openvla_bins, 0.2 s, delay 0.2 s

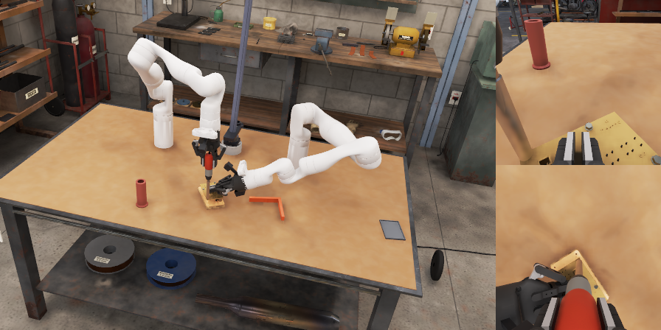R -148 -15 1748, -7 85 52, -97 -18 16, 34. L -139 96 1870, -93 23 30, 15 -50 85, 6. Camera 1125, 8 -85 -52

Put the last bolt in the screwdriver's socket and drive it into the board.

128 128 128 128 128 128 1 128 128 128 128 128 128 24
